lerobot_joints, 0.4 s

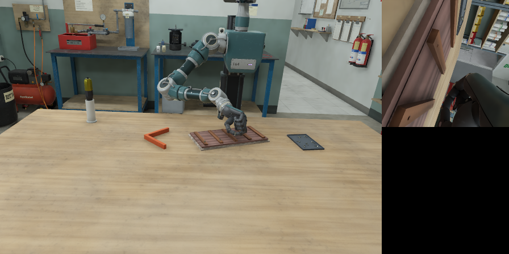R joints 29 42 -49 112 11 -38 -31, 598 -82 44, 86 -21 -47, 24 97 0, 0, tips 17 40 106, 19 52 108, 7 43 71, -10 41 63, -21 40 57. Torso joints 608. Base. Camera 1688 -298 527, -92 3 -38, 1 100 4
{"j1.pos": 28.7, "j2.pos": 41.6, "j3.pos": -48.8, "j4.pos": 111.7, "j5.pos": 10.8, "j6.pos": -37.7, "j7.pos": -31.2, "grip.pos": 0, "thumb_x.pos": 17.5, "thumb_y.pos": 39.6, "thumb_z.pos": 106.1, "index_x.pos": 19.0, "index_y.pos": 52.4, "index_z.pos": 108.1, "middle_x.pos": 6.5, "middle_y.pos": 43.2, "middle_z.pos": 71.0, "ring_x.pos": -9.6, "ring_y.pos": 40.7, "ring_z.pos": 63.4, "little_x.pos": -21.4, "little_y.pos": 39.5, "little_z.pos": 57.0, "t1.pos": 607.8, "forward.pos": 0.0, "left.pos": 0.0, "turn_left.pos": 0.0}

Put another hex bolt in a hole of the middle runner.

{"j1.pos": 27.9, "j2.pos": 41.5, "j3.pos": -48.8, "j4.pos": 111.2, "j5.pos": 9.8, "j6.pos": -36.6, "j7.pos": -31.2, "grip.pos": 0, "thumb_x.pos": 17.6, "thumb_y.pos": 41.0, "thumb_z.pos": 105.4, "index_x.pos": 19.1, "index_y.pos": 50.5, "index_z.pos": 107.5, "middle_x.pos": 6.4, "middle_y.pos": 43.5, "middle_z.pos": 70.5, "ring_x.pos": -9.6, "ring_y.pos": 40.8, "ring_z.pos": 63.1, "little_x.pos": -20.7, "little_y.pos": 39.3, "little_z.pos": 56.3, "t1.pos": 607.8, "forward.pos": 0.0, "left.pos": 0.0, "turn_left.pos": 0.0}
